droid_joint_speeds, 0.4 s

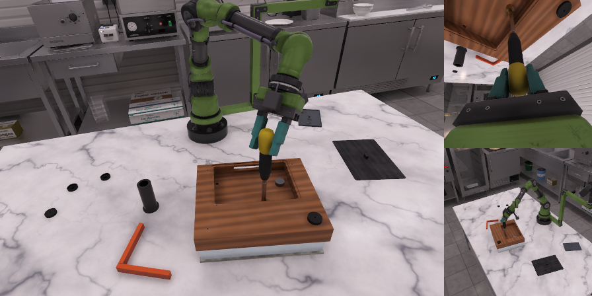R joints 11 27 44 84 151 -89 -61, 502 54 255, 37 -44 -82, 76 64 0, 38. Camera 941 -127 592, -80 16 -58, 23 97 -5

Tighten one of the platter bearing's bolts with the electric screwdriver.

[0.00, 0.00, 0.00, 0.00, 0.00, 0.00, 0.00, 1.00]
